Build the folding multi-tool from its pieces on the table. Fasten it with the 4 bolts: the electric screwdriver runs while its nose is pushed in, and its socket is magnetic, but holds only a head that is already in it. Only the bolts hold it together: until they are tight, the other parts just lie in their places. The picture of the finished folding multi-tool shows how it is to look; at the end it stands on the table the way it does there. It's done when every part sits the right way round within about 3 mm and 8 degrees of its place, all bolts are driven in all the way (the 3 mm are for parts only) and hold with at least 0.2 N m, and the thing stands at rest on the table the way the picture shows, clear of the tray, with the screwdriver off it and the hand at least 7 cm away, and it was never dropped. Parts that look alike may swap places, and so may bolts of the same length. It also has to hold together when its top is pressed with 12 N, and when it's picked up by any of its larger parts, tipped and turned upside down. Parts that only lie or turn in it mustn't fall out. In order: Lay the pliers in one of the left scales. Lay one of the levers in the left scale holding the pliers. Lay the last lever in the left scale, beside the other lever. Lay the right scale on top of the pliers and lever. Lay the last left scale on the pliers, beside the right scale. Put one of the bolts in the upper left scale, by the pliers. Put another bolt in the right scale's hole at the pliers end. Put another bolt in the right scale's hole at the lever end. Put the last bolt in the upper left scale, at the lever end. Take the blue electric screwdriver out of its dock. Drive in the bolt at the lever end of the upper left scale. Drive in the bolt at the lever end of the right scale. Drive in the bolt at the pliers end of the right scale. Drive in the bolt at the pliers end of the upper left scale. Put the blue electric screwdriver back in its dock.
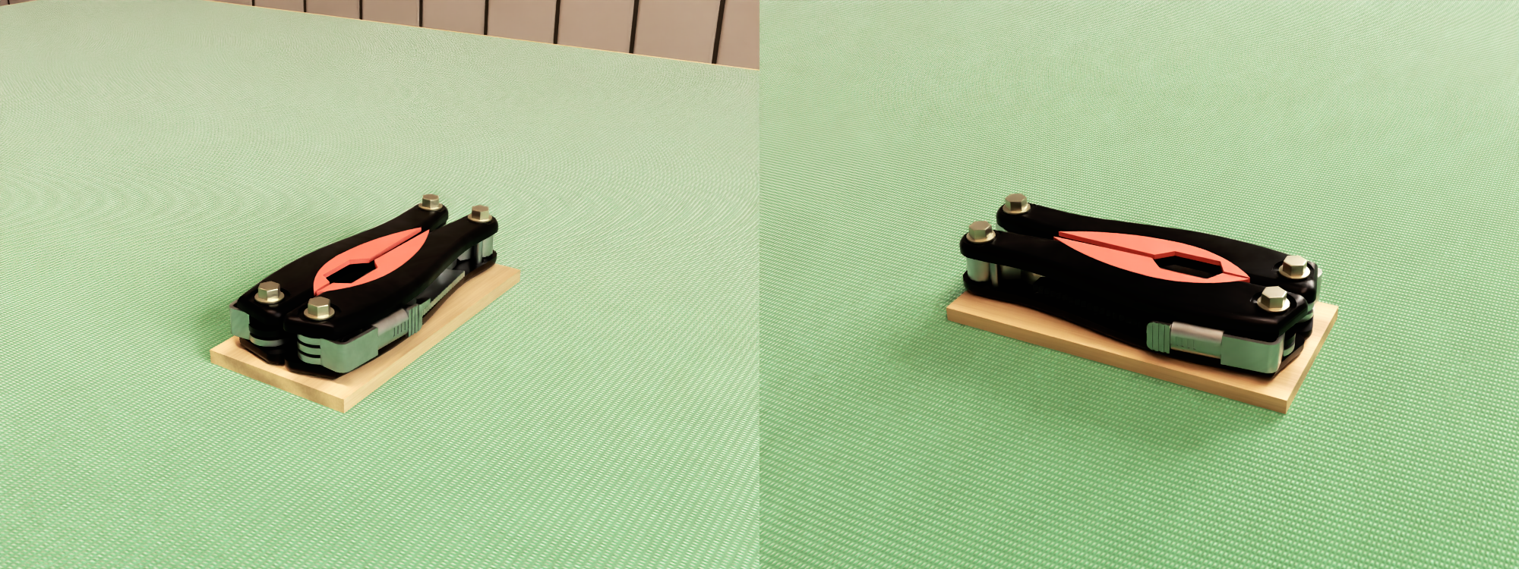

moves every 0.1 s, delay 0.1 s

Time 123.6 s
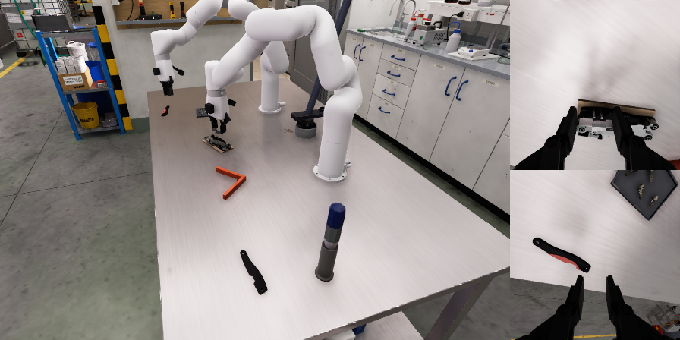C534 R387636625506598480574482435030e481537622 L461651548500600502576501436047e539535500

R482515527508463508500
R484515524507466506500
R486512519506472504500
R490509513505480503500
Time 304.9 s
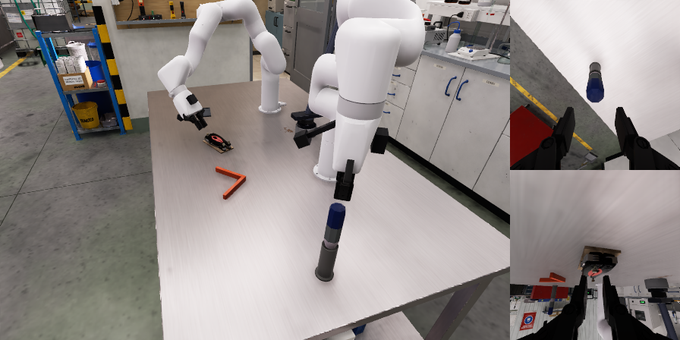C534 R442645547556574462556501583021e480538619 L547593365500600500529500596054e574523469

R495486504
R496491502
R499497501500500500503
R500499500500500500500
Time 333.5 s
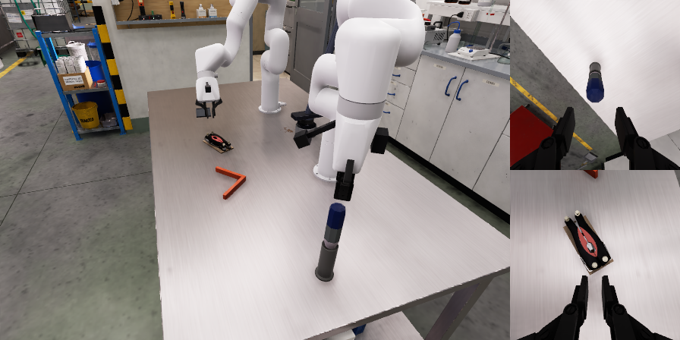C534 R452637556511583446402500481018e517523629 L547593365500600500529500596054e574523469

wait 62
L500504500
L500509500
L500515501
L500519500500499500500
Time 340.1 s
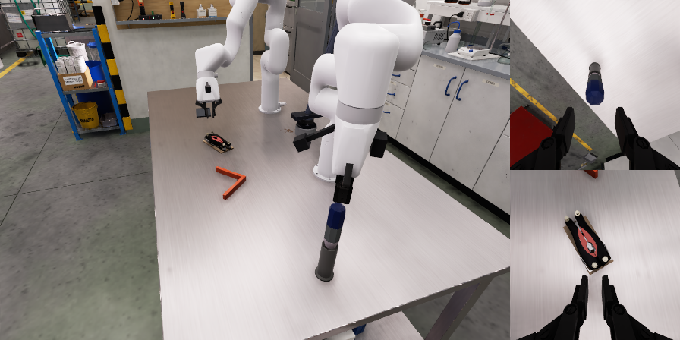C534 R452637556511583446402500481018e517523629 L547596365500600500529500596054e574523469

L500526501
L500531502
L501529502
L500526501
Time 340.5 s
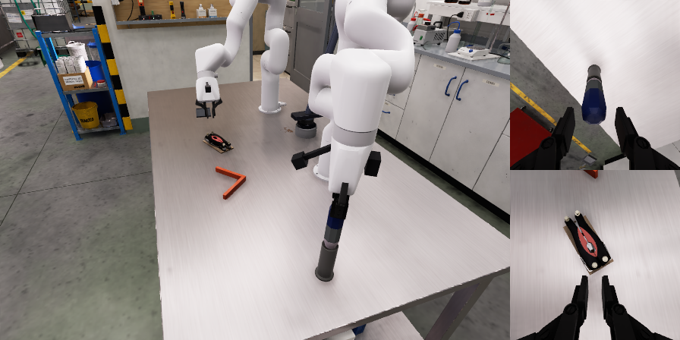C534 R452637556511583446402500481018e517523629 L547607366501600501528499596054e573523467

L500520500
L500518501
L500512500
L500509499
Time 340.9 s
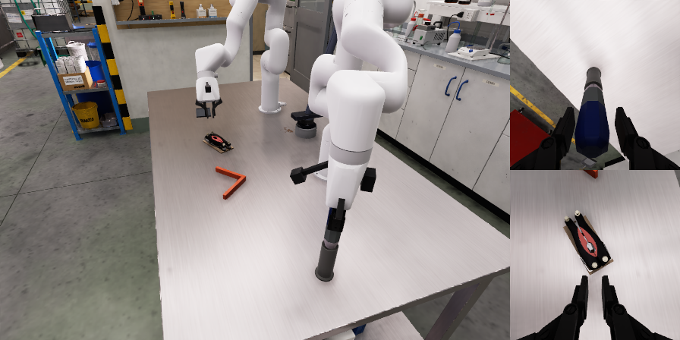C534 R452637556511583446402500481018e517523629 L547616366501600500528500596054e571524466

hold
hold
hold
hold
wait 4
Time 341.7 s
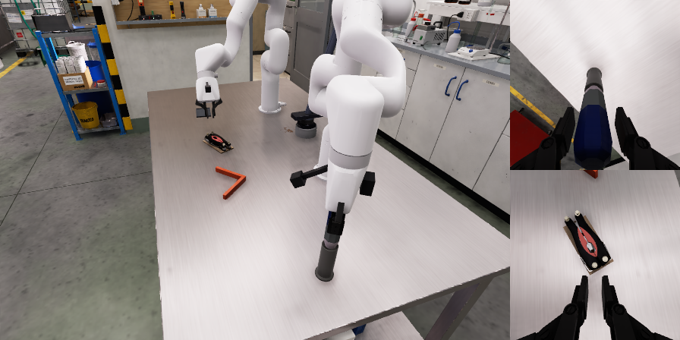C534 R452637556511583446402500481018e517523629 L547617366500600500528500596054e570524465

hold
L499501500
L499503499
L499504499
L499504500
L500503500
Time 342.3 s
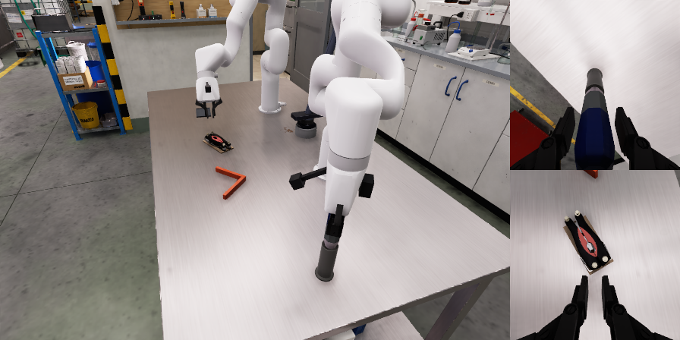C534 R452637556511583446402500481018e517523629 L547619365500600500528500596054e570524465

L500502500
hold
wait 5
L500500500500500500460
L500500500500500500460
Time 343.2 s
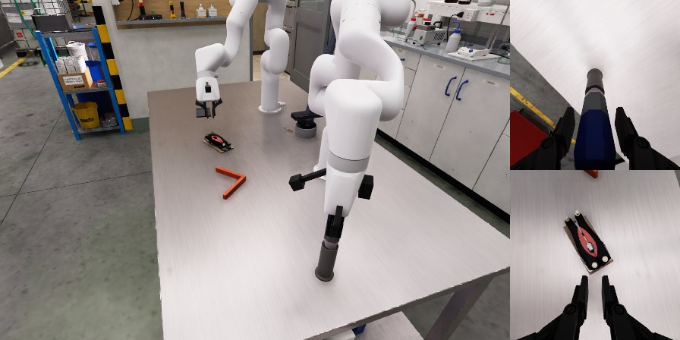C534 R452637556511583446402500481018e517523629 L547619365500600500528500596054e569524464

L500500500500500500460
L500500500500500500460
L500500500500500500462
hold
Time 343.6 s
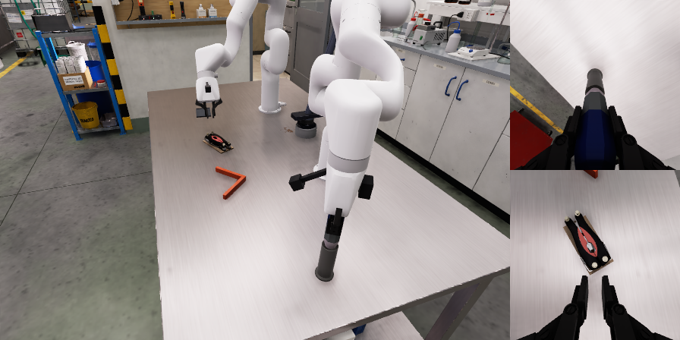C534 R452637556511583446402500481018e517523629 L547619365500600500528500596034e569524464

L500501500
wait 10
L500499500
L500497500
L500492500
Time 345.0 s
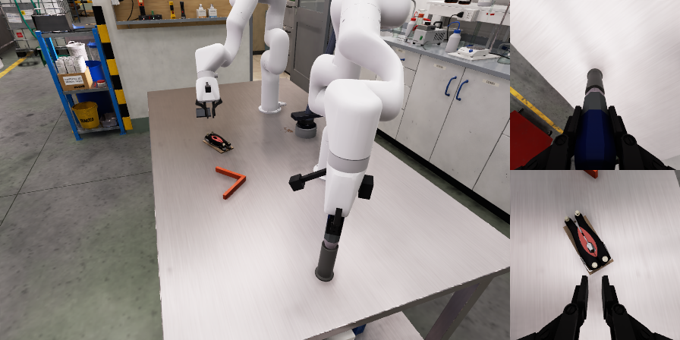C534 R452637556511583446402500481018e517523629 L547619365500600500528500596034e569524464

L499485500
L499476499
L499472499
L500469499
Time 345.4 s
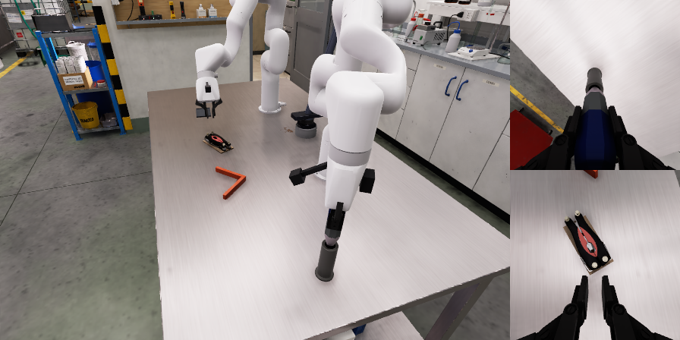C534 R452637556511583446402500481018e517523629 L547614366501600500528500596034e571524466

L500469500
L499466499
L500466498
L500467500
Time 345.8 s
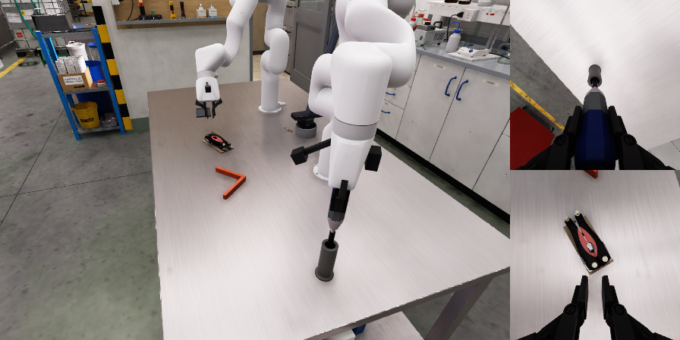C534 R452637556511583446402500481018e517523629 L547601365500600500528500596034e573523468

L500468503
L497470507
L495474510
L493478512
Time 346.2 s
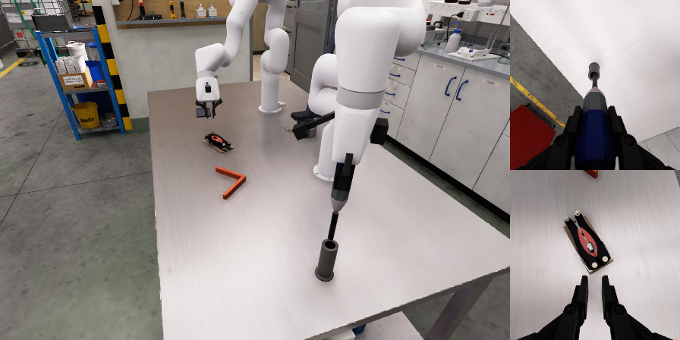C534 R452637556511583446402500481018e517523629 L547588367500600500528500596034e575523470

L493482513
L493487512
L496492509
L498497505
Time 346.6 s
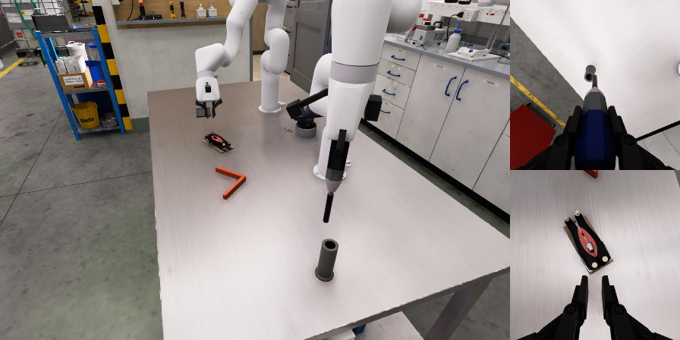C534 R452637556511583446402500481018e517523629 L544580372500600500528500596034e578523473

hold
L500499500
hold
L501498500
hold
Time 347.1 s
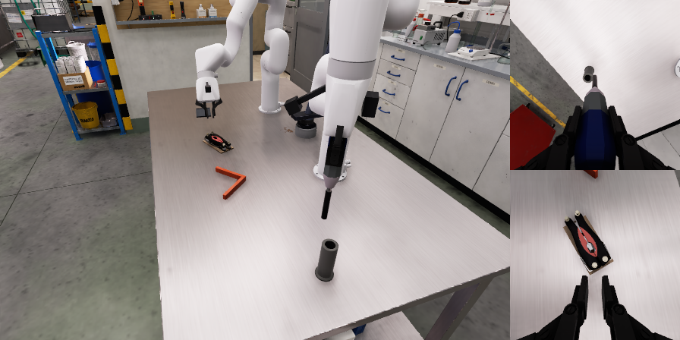C534 R452637556511583446402500481018e517523629 L543579373500600500528500596034e579523474

hold
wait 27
R501500500 L499499500
R502502502502497501500 L497500504
R504504504504492503500 L494501510500502500500
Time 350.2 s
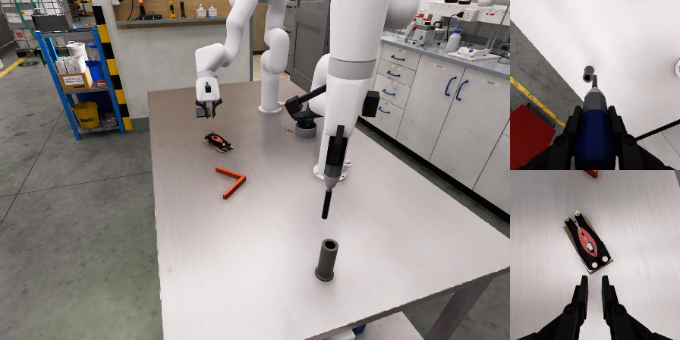C534 R452637556510583446402500481018e517523629 L543579373500600500528500596034e579523474

R508506508507486506500 L489501520500505500500
R512507511511480508503 L485501528500507500500
R515509514514473510503 L481502537500509500500
R515511517517468513496 L479503544500511500500
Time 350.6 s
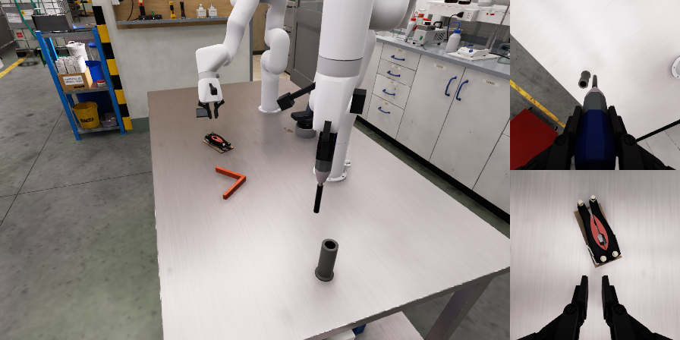C534 R456640560513591460410495457019e519523629 L538580383500600500536500593034e586524480

R513510518518466514500 L478502546500512500500
R508507516517466514492 L478501544501511500500e522506513
R504506515516465514500 L477501544501511500500
R502505514517464514496 L476502546501511500500
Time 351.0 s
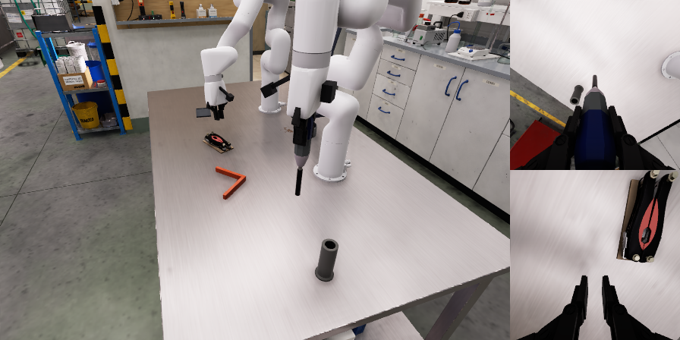C534 R461644568506599491445496417013e522523629 L528582403500600500551500586034e595526487

R499503510516464515500 L477503545500511500500
R498502507516462515500 L476504546500511501500
R497499504515462515500 L475504546500511500500
R495497500515460516500 L475504547501512500500
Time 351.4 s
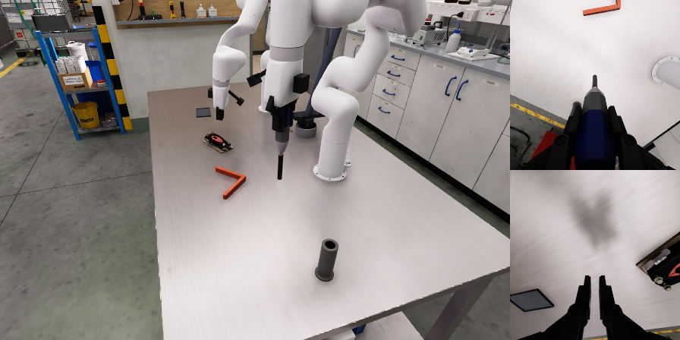C534 R460646571486599510490509401011e524523628 L519584421500600500563500577034e600528490

R496497495515459516500 L476504547501512500500
R498496491514459517497 L476503547501511501500
R500496488513460516500 L476501546500511500500e503500494
R502495485513460515500e506500502 L477499545500511500500
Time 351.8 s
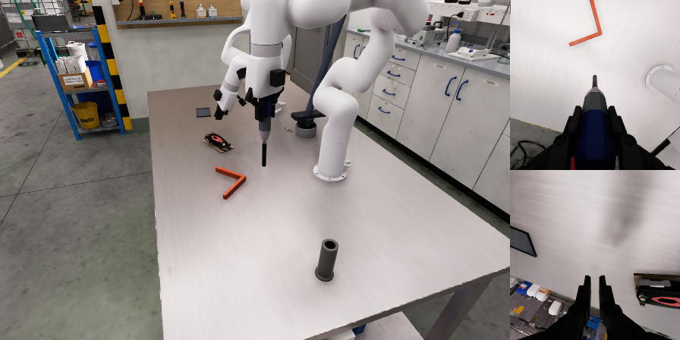C534 R459644570455588512543534416010e528523628 L508586441500600500576500565034e603529490

R505496481512459516500 L477500545500511500500
R509496477512458516500 L476500545500512501500
R513498477512460515500 L476501544501512500500
R514498477510462514494 L476501542501511500500
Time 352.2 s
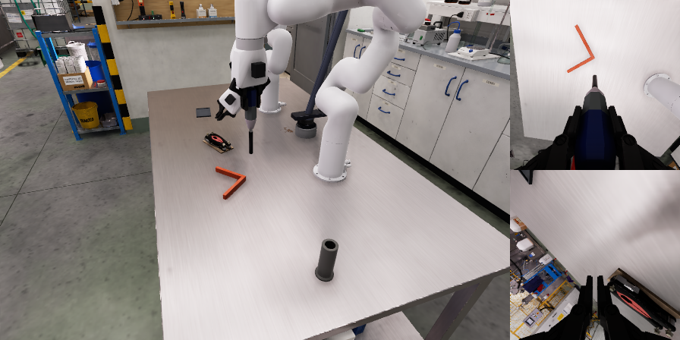C534 R461643561434574492571560463006e530523628 L498586462500600500586500551034e601528487

R518500478510462513500 L476502544500511500500
R521500478510463513500 L477502545500511501500
R521502479509467512500 L477503548500511501500
R516504482507472511500 L476504546500511501500
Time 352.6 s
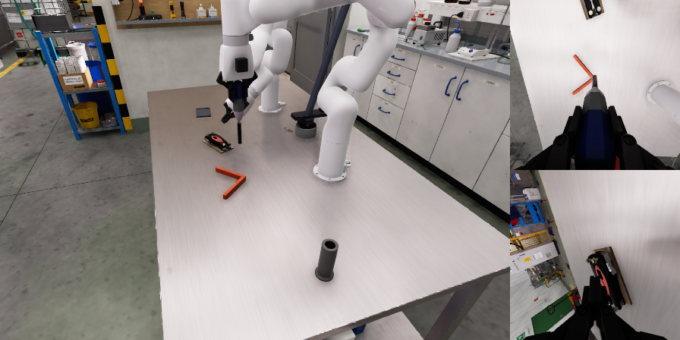C534 R469642551432564463564576514000e530523628 L487588481500600500594500535034e594526485

R507506485504480508500 L476505545500511500500
R500507486502488505500 L477504544501511500500
R493508487501494502500 L477504546501512500500
R488509488 L478505545500511500500
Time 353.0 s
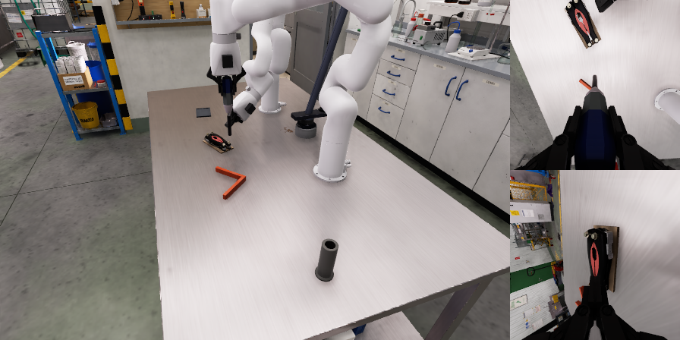C534 R473645544439559447545581538000e523523625 L477590501500600500598500519034e582523484

R486509490 L478504544500511501500
R487508489 L478502546500512501500
R489508490 L477500545500511501500
R489507491 L476501546500511500500
